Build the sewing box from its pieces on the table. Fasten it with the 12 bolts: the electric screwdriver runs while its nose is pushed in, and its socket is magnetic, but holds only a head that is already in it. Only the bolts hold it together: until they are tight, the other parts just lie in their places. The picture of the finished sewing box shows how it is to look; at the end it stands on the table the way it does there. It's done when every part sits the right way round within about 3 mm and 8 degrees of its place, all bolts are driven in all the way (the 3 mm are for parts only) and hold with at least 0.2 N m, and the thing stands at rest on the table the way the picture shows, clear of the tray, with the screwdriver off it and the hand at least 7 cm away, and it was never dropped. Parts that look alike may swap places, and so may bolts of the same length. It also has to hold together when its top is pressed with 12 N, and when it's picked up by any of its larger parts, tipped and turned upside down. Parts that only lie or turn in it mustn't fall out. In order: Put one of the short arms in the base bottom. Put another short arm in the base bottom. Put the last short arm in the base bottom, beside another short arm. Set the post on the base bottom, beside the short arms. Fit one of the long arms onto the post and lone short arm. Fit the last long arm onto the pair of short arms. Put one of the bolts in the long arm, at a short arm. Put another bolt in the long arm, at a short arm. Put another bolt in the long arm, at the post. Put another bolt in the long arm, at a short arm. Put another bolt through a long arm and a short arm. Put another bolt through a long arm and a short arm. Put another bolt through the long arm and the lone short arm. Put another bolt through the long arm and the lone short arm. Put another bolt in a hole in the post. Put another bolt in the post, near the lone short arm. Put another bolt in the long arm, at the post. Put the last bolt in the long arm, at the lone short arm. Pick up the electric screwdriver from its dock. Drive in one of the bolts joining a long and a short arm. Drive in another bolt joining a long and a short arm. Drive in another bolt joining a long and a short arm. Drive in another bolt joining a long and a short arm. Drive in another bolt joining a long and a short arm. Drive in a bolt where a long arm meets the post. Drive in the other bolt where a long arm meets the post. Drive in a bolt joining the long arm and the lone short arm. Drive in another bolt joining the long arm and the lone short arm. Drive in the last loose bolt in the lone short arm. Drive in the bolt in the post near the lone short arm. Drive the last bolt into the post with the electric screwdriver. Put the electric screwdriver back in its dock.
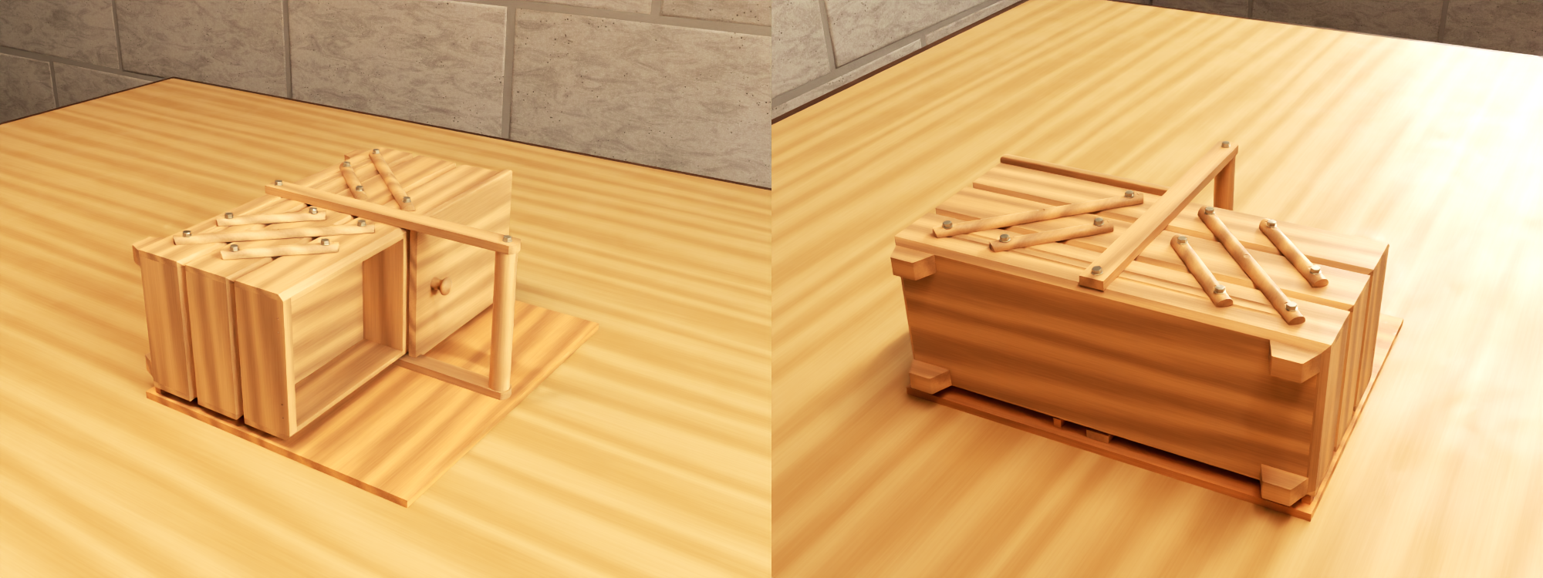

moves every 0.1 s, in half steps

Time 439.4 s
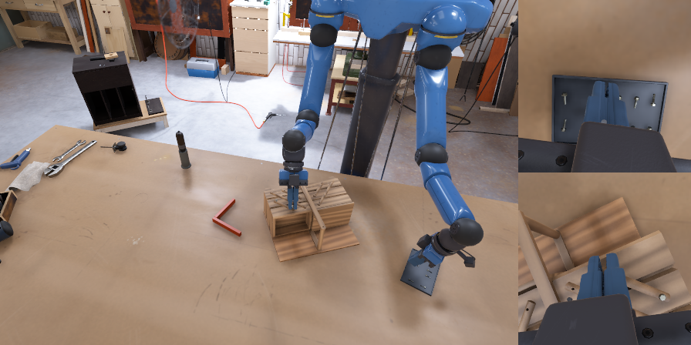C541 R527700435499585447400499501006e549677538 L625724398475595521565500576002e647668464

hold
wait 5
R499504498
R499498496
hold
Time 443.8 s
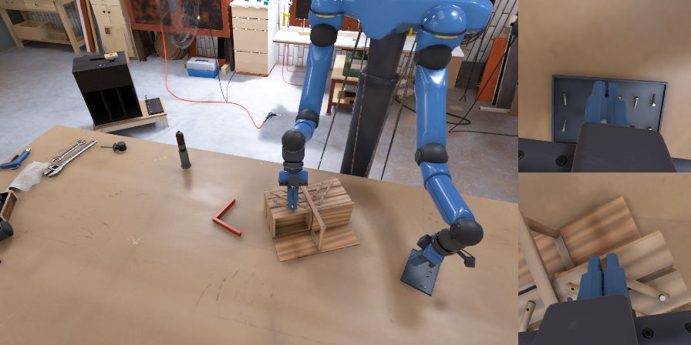C541 R527700435499585448400500501006e549676537 L625724398475595521565500576002e647668464

hold
hold
hold
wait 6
R497500493
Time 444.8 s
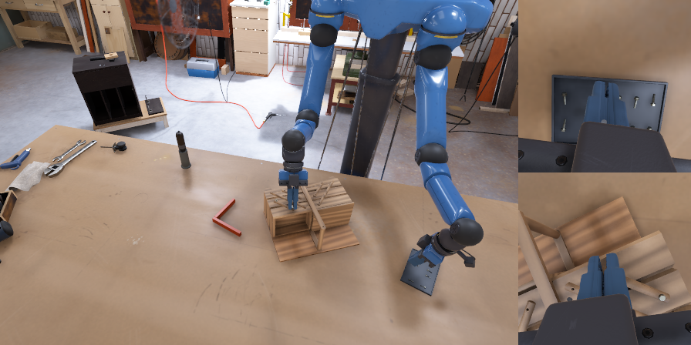C541 R527700435499585448400500501006e549676537 L625724398475595521565500576002e647668464

R497498493
hold
R500500494
R500502494
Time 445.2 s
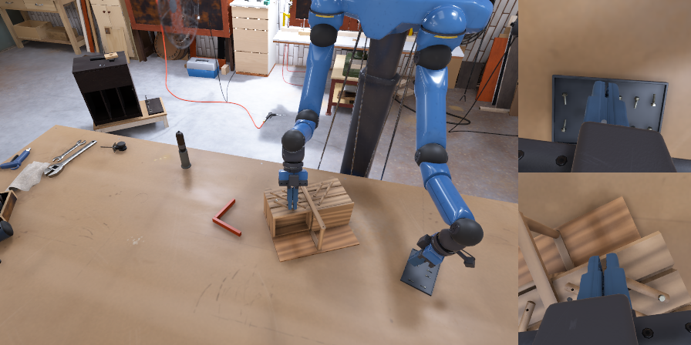C541 R527700435499585448400500501006e549676537 L625724398475595521565500576002e647668464

R500504494
hold
hold
hold
hold
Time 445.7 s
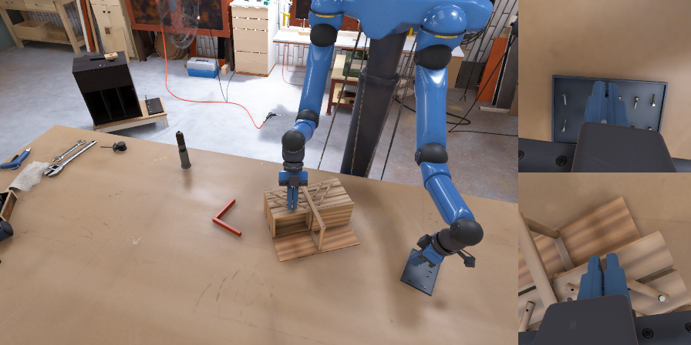C541 R527700435499585448400500501006e549676537 L625724398475595521565500576002e647668464

hold
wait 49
R500504494498500501515
R500504494498500501504
hold
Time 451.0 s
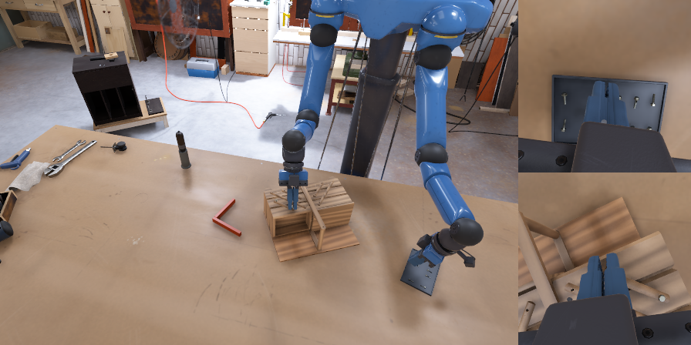C541 R527700435499585448400499501013e549676537 L625724398475595521565500576002e647668464

R499492496 L488498498501496502500
R498470501498500501490 L472492500501492502500
R498458505496500506500 L449480501503484503500
R497458510491502514500 L426472499508474503500
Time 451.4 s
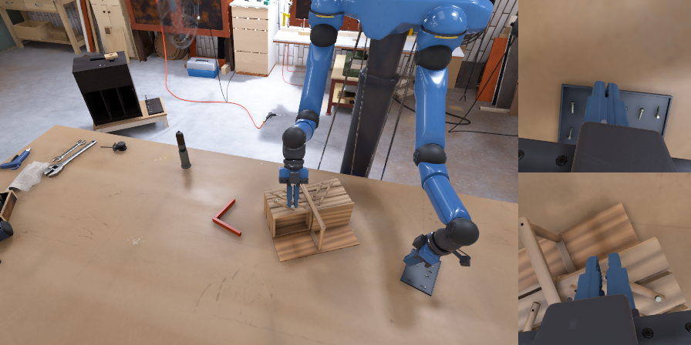C541 R527695434497584446400498501010e549676536 L618723398472594521559500581002e645668464

R496464512488502524500 L411466499510470504500
R494468511484502530500 L405462504511468506500
R494470513483504533500 L404460508513468506500
R495470515483504533500 L403460511515470505500
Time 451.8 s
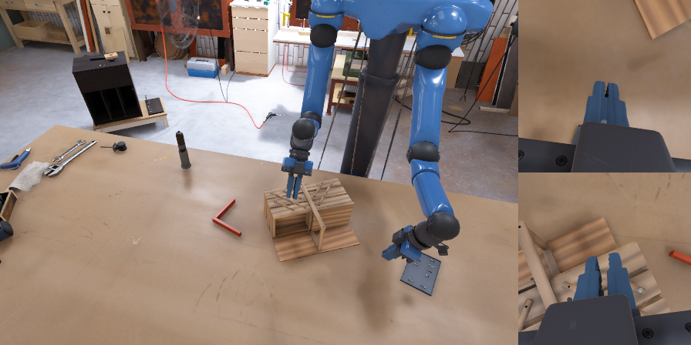C541 R526688437479575437403477505011e554681542 L598715398464591521538494592002e638665463

R497468514483502533500 L405460515515470505500
R495468515483504533500 L409460519517470506500
R495468515484504535500 L410458523519472505500
R495468515484504535500 L411458525521472504500
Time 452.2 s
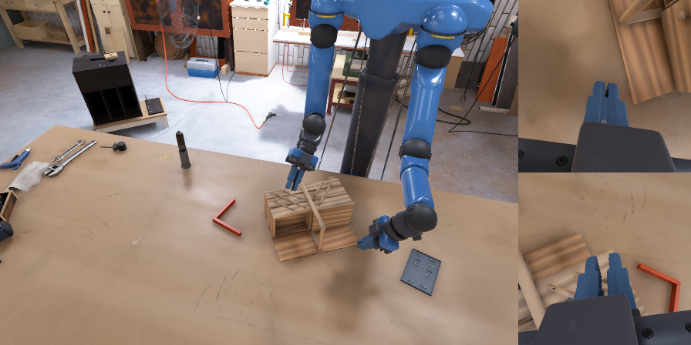C541 R525681440460559429412454511011e559686549 L577706402455586524517482597002e630662463

R495468515481504533500 L411456529521472504500
R498466516481502533500 L412454533523474504500
R499464518483502533500 L414452537525476503500
R499464518483504533500 L417452540527476502500
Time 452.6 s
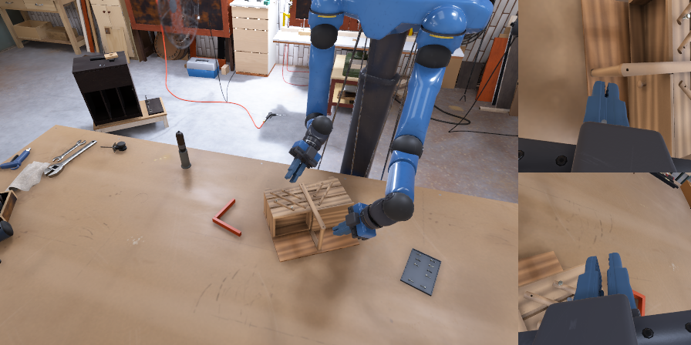C541 R524673444447537424426436520011e563691557 L557696409447580529498465594002e622658463

R499466518483504533500 L420452543527476502500
R499466518484502535500 L420452547528478500500
R500466517481502533500 L422454548530480499500
R502466516481504533500 L427456549530480499500
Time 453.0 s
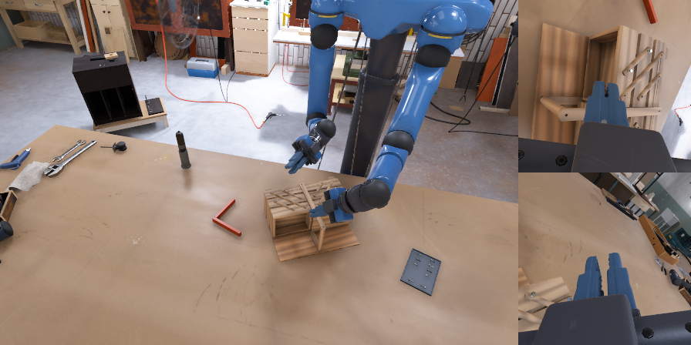C541 R524666448439512422445423531011e565694565 L539685419442573536483446582002e614655465

R497470514484504530500 L430456552530480499500
R490478508486502525500 L432452557531482496500
R480488499491502516500 L433450559533484495500
R472498494497502508500 L435448558532486494500
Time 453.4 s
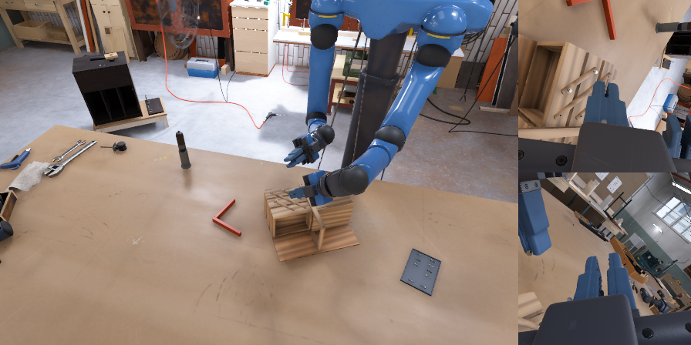C541 R521661449437493423461417540011e565695568 L523675431438565544471429564002e607652468

R476502494 L441450558530488494500
R490502497 L448454558529488493500
L459464549524490495500
L473474535516494496500
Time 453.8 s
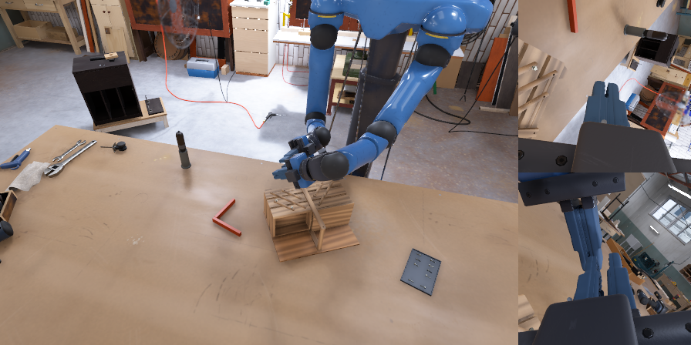C541 R518661448437491423462417541011e564694567 L511665443436558551462419545002e600649471

L488486518510498498500
L496494506
hold
hold
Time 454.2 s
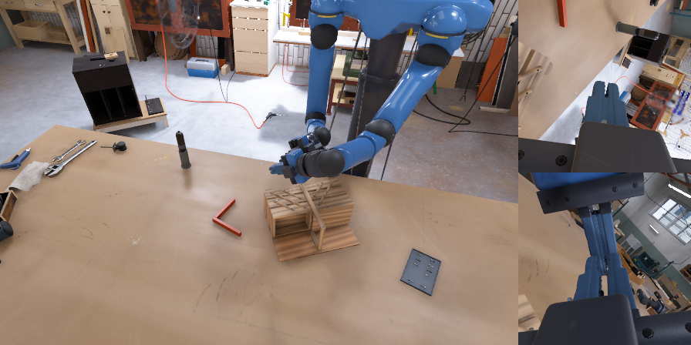C541 R518661448437492423462417541011e564694567 L510664445436556553461417541002e599648471

L501500502
hold
hold
hold
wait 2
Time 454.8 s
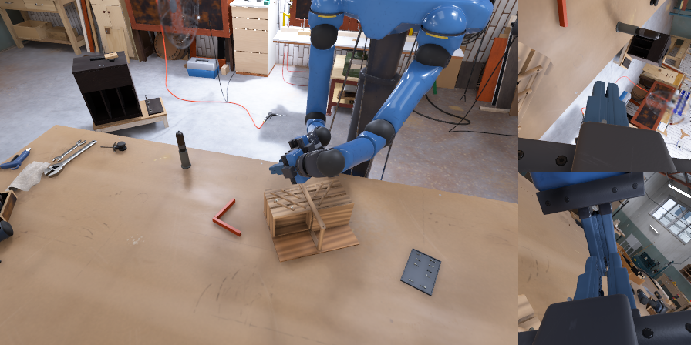C541 R518661448437492423462417541011e564694567 L510664446436556553461417541002e599648472

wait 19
R495502498
R484504493
R482504492
R486504493
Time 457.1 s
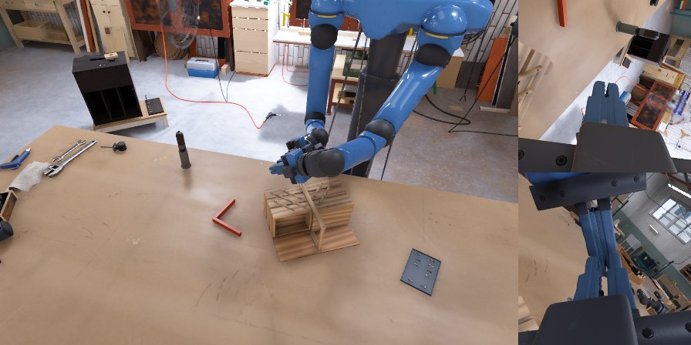C541 R516662447437491423462417541011e563694566 L510664446436556553461417541002e599648472

R492502497
hold
R500500500
R500500500500500500489
hold
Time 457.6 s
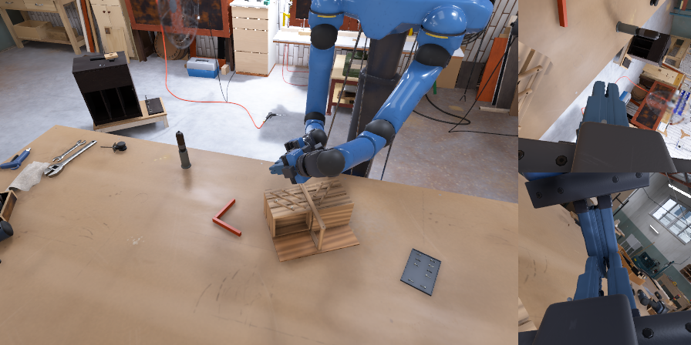C541 R515662446437491423462417541011e563694566 L510664446436556553461417541002e599648472

hold
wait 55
L500498500500500500515
L500498500500500500508
hold
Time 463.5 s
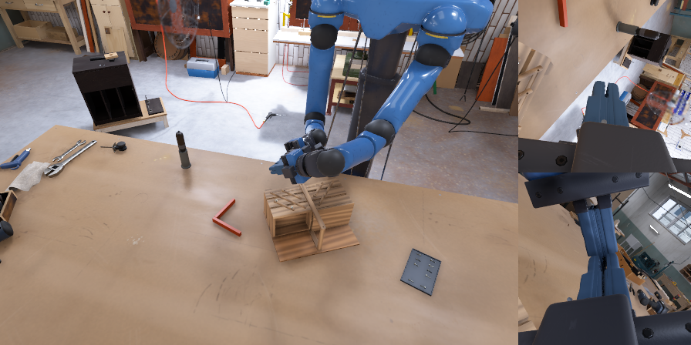C541 R515662446437491423462417541006e563694566 L510664446436556553461417541002e599648471

hold
hold
hold
R508498503 L504494494
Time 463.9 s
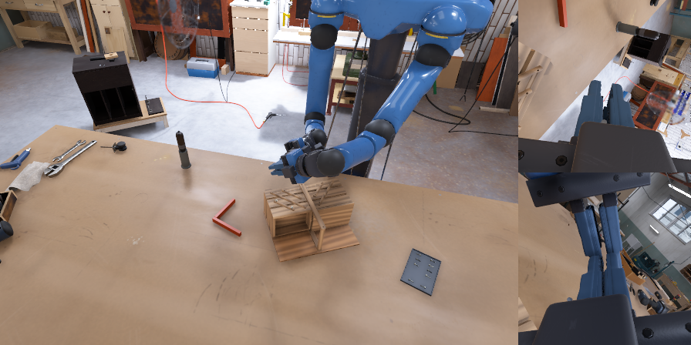C541 R515662447437492423462417541006e563694566 L510663445436556553461417541010e599648471

R517498506501498497500 L512484482
R521504504504498490500 L524486464496500500500
R518512497510498481500 L539496446484502504500
R515520490513498473500 L546514436475504508500
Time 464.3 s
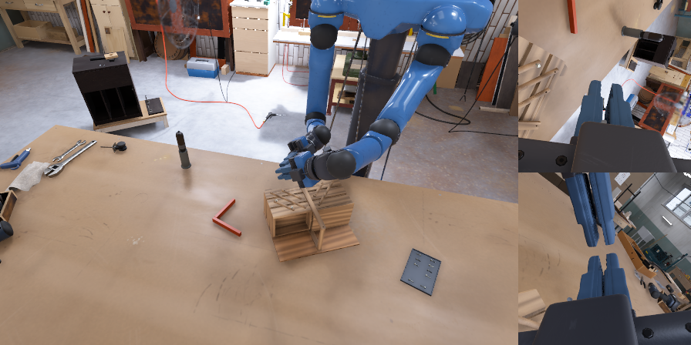C541 R519664447437502422453420536006e563694566 L516662436436559549463420548010e602646468

R516526487516498470500 L548536438471508507500
R519530488518496469500 L548550442466510507500
R517528489517496467500 L549552444465510505500
R518528491516498465500 L551550445465510505500
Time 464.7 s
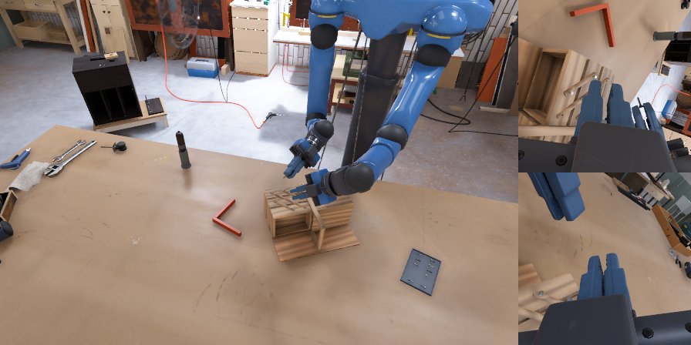C541 R523671444443527423433430525006e563692561 L527673423436567538471433569010e608649465

R518528491517498467500 L555548443465512503500
R519528488517496467500 L559548444466512501500
R517528489517496467500 L559548448466514501500
R518528491517496467500 L562548449467516498500
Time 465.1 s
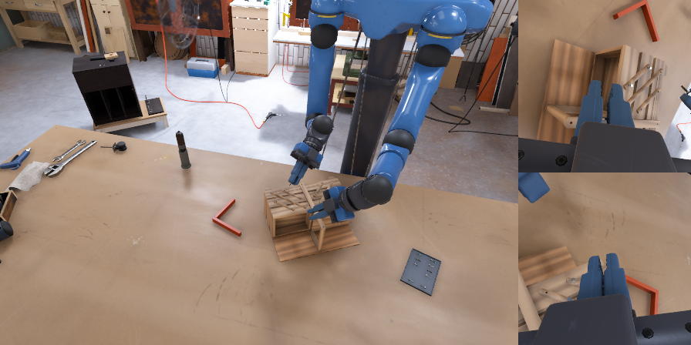C541 R527677442454550426417446515006e562689554 L540683411439575526480454587010e614653464

R519526493517496467500 L563548453469516497500
R521526494517498467500 L566546456468516496500
R520526492517498467500 L569544457467518494500
R520526492517496467500 L570542459469518493500
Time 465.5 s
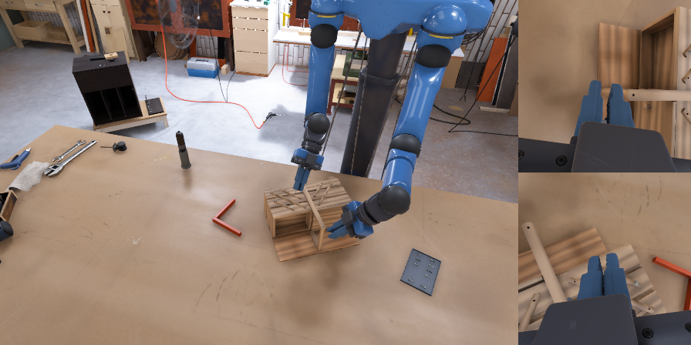C541 R531683440470568433406467508006e559685547 L556694401445582514491477597010e621658463

R521526494517496467500 L573542462471518492500
R521524494517496467500 L576540463470520490500
R519522493515496468500 L576538465472522490500
R519524494514498471500 L579538466474522489500
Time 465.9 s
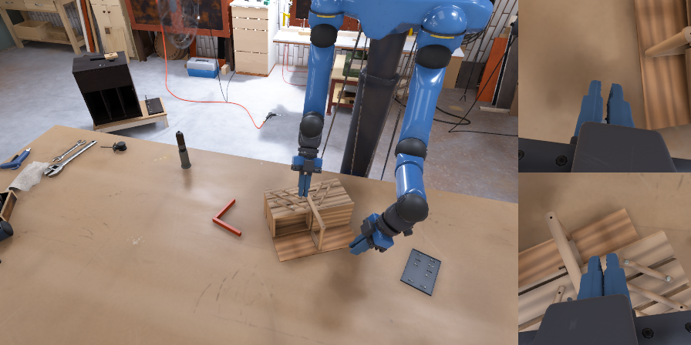C541 R536689438490581442401490502006e556680541 L573703393453588504506499600010e628662464

R516528496512498476500 L580538468475522486500
R511530496509498484500 L581538472477524486500
R506532500 L582536474477526486500
R503522501 L583538475478526483500
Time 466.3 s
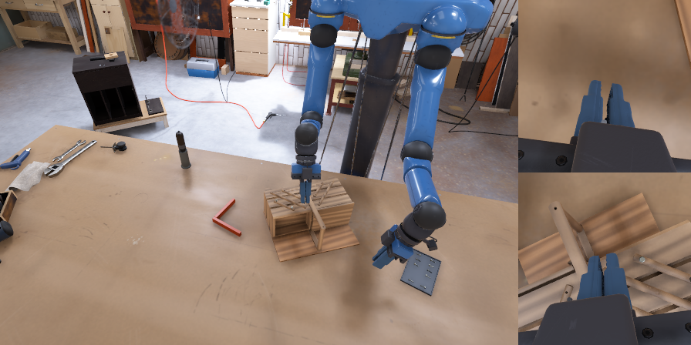C541 R538696438499585447400500501006e554679539 L591711387463593496526514595010e634666465

R501510502 L582534478480524482500
L583532482482526481500
L585532487484526481500
L586530489485526480500
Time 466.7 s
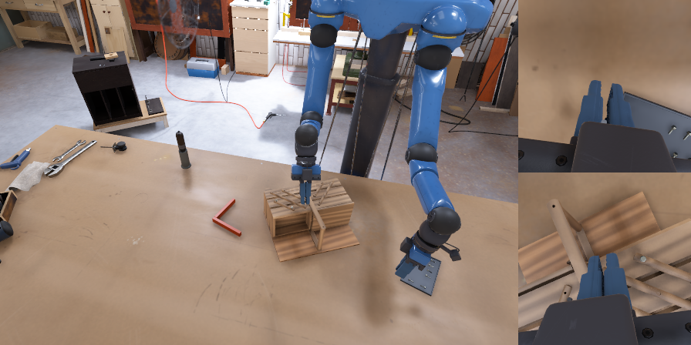C541 R538696438499584446400500501006e554679540 L610719383475596490547521586010e640669466

L585528492487528479500
L578526495489526483500
L565530500492520486500
L544534502496514489500
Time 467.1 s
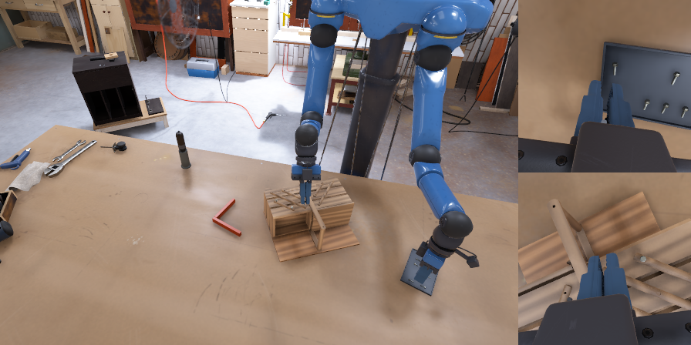C541 R538696438499584446400500501006e554679540 L626725382486598486564520574010e645673469

L522532500
L504524500
L501512502499500498500
hold
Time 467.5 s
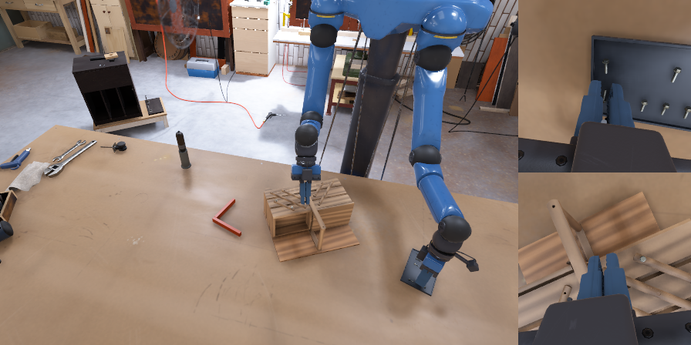C541 R538696438499584446400500501006e554679540 L627730383487598486566519573010e646673469

hold
hold
hold
hold
hold
L500498500
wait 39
R500500500 L500500500
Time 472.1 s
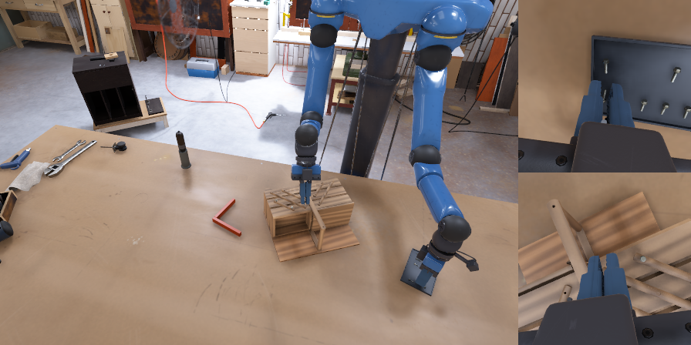C541 R538696438499584446400500501006e554679540 L627730383487598486566519573010e646673469

R500504500 L498508501
R499506498 L497514503
R499506498 L499514503
R500504500 L500510500
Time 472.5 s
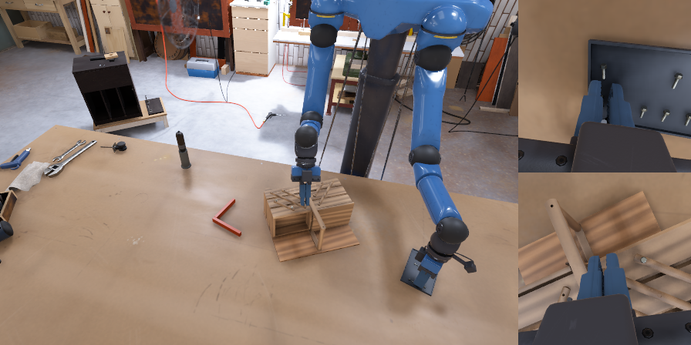C541 R538698437499584446400500501006e554680540 L627732383487598486566519573010e645674470

R500504500 L501506502
R500504500 L502502506
R500504500 L504502505508500493500
R501504502 L503504503516500487500
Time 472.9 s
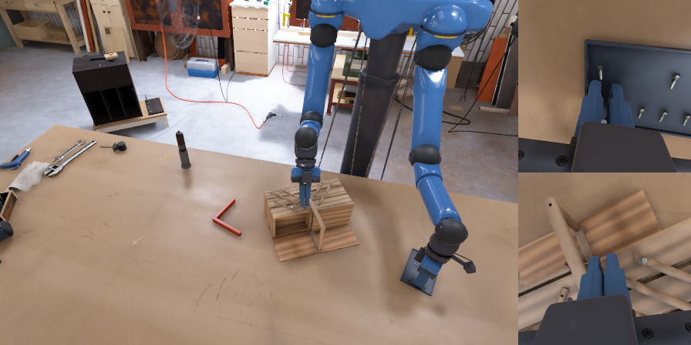C541 R538699438499584446400500501006e554680540 L627733383491599490566514574009e645673469

L501504504519500484500
R500502500 L501504504517500484500
L501502504511500489500
hold
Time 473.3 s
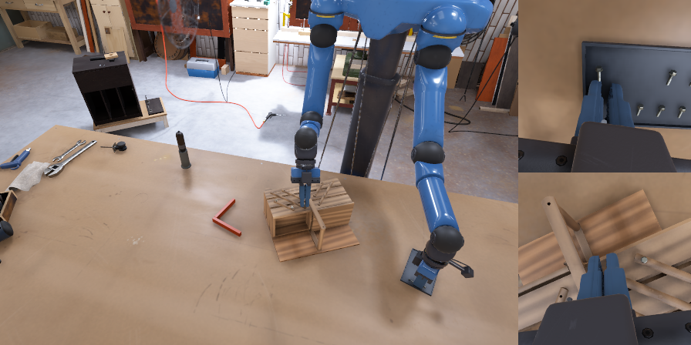C541 R538699437499584446400500501006e554680541 L627733384500600500567500574010e642664461

R500498500
L501500502501500502490
hold
hold
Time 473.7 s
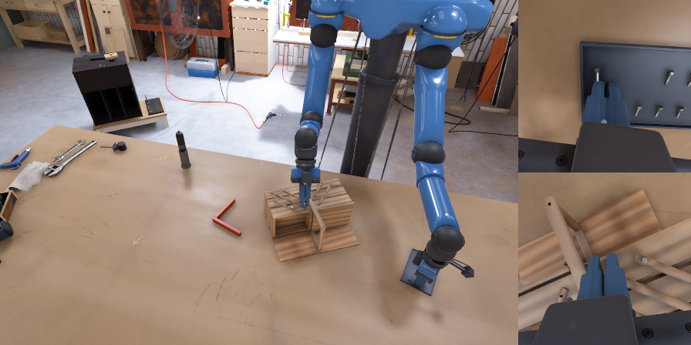C541 R538699437499584446400500501006e554680541 L628733384499600500567500574002e642664461

hold
hold
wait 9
L500492500
R501500502 L500478500
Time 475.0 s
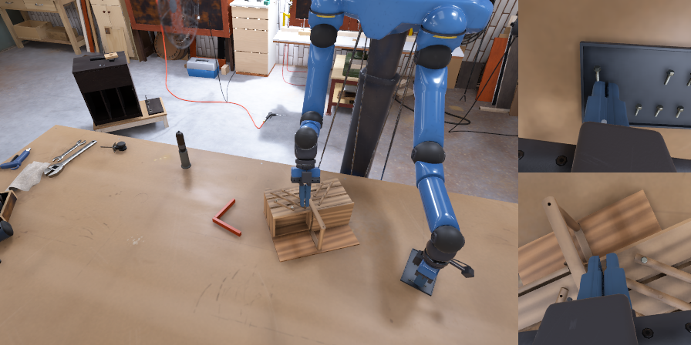C541 R538699437499584446400500501006e554680541 L628733384499600500567500574002e642664461

R501502502 L499468498
R501504502 L500466500
R501504502 L501474502
L501488502
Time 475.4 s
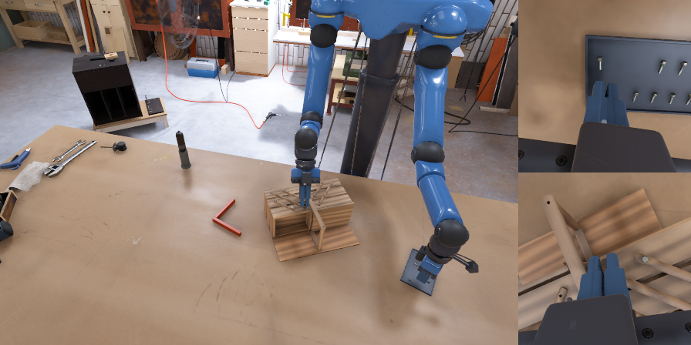C541 R538700438499584446400500501006e554680541 L627726384499600500567500574002e642665462

R500502500
hold
hold
hold
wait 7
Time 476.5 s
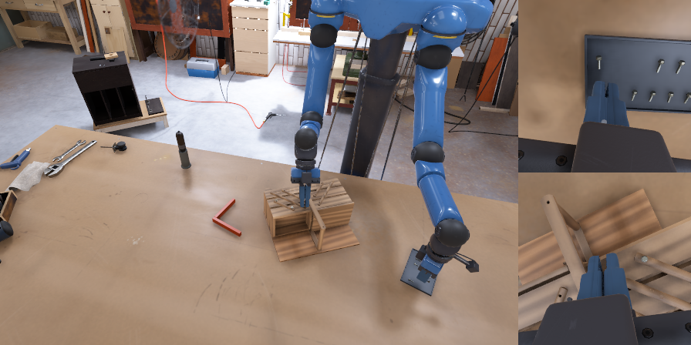C541 R538700438499584446400499501006e554680541 L628726384499600500567500574002e642665462

hold
R502498499
R502496499
hold
R502500499
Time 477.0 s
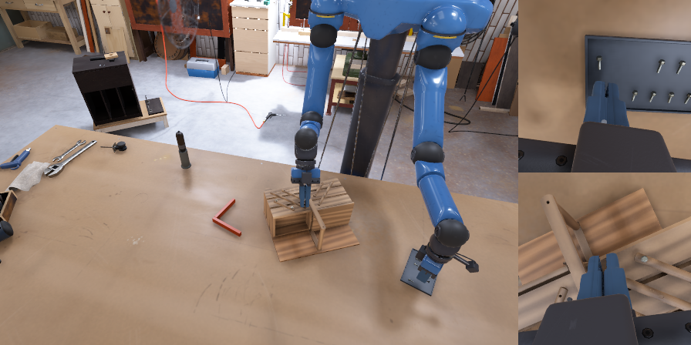C541 R538700438499585447400499501006e555680541 L627726384500600500567500574002e642665462

R502502499 L500498500
hold
R500504500
hold
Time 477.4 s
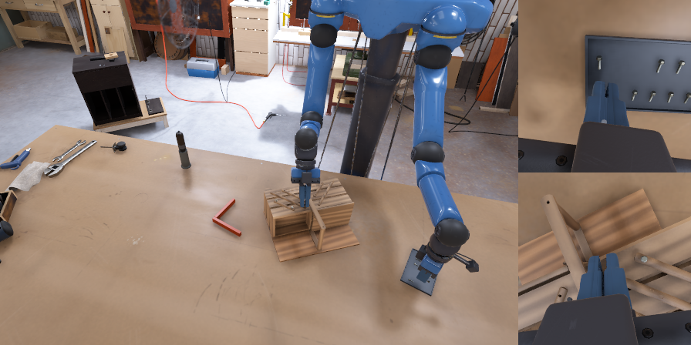C541 R538700438499584446400499501006e555680541 L627726384499600500567500574002e642664462

hold
hold
hold
hold
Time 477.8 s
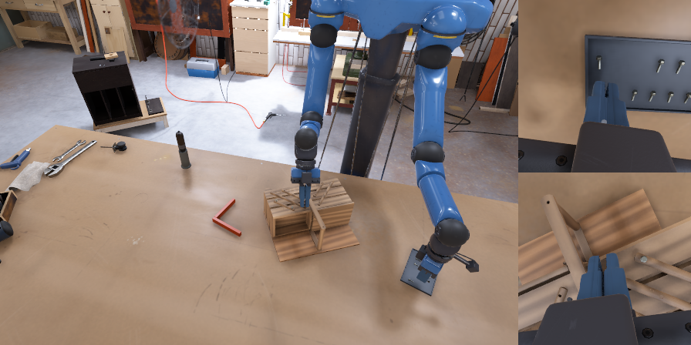C541 R538700438499584446400499501006e555680541 L627726384499600500567500574002e642664462

hold
hold
hold
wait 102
R502504499500500500514
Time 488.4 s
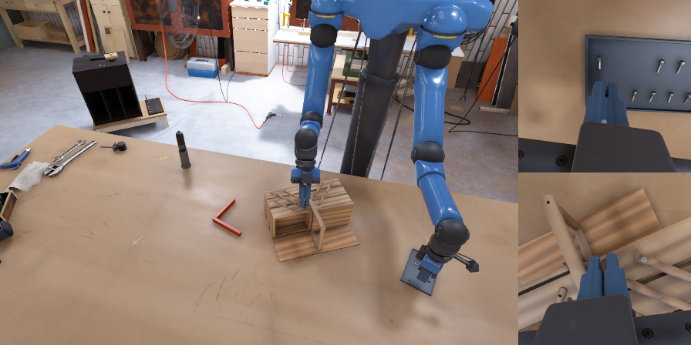C541 R538700438499584446400499501006e555680541 L627726384499600500567500574002e642664462

R502504499500500500504
R502500499
R501484497 L492500501501494502500
R501466497 L484498502500488504500
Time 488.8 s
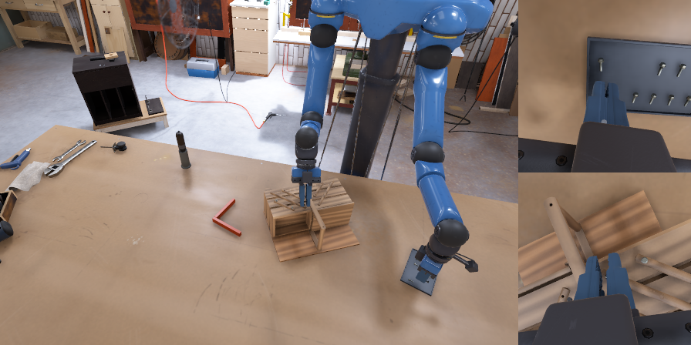C541 R538698437499584446400499501010e555680540 L626726384498600501564501577002e642664462

R501460497493494505500 L471494503500480506500
R503462497486486512500 L462492507502472510500
R504470494481482516500 L457490506504468511500
R507474491477480518500 L454490508504466511500
